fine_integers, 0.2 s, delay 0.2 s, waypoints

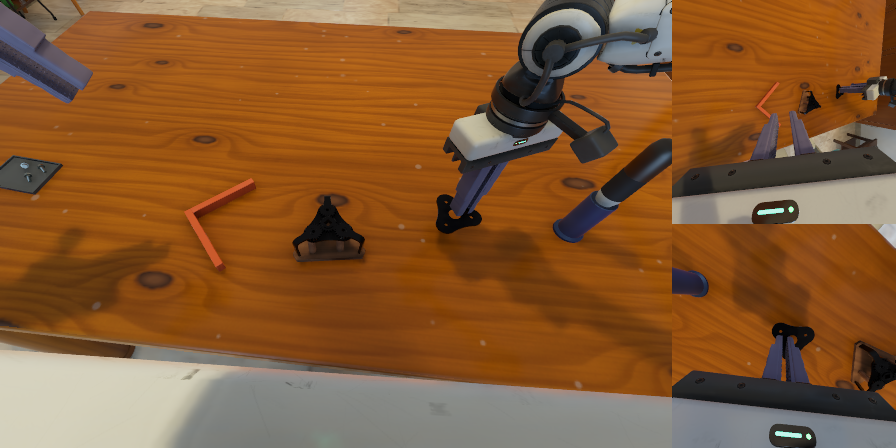R 445 -182 60, 0 0 -100, -38 92 0, 7. L 432 316 261, 11 -52 -85, 4 -85 53, 22. Base. Head 4 57. Camera 140 4 453, 54 4 -84, 6 -100 0
44499,-18159,6036,-6088,30803,-25,714,43162,31558,26103,25826,903,1283,2162,0,0,0,643,9936

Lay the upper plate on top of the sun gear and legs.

44435,-17161,8036,-6187,30839,18,0,43107,31567,26154,25817,923,1274,2162,34,1,-1,633,9857
